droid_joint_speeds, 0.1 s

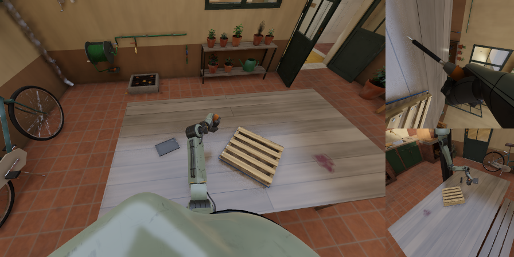R joints -53 16 97 -43 -63 -27, 590 395 165, 74 -44 -51, 51 86 -2, 0, tips 44 76 123, 27 49 77, 7 48 77, -13 45 71. Torso joints 629. Base. Head 50 50. Camera 80 59 845, 41 49 -77, 76 -64 0

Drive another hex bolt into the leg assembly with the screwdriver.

[0.33, 0.00, -0.02, -0.08, 0.48, -0.44, 1.00, 0.000, 0.000, 0.000, 0.000, 0.000, 0.000, 0.000, 0.000, 0.000, 0.004, 0.007, 0.010, 0.000, 0.000, 0.000, 0.00, 0.00, 0.00]
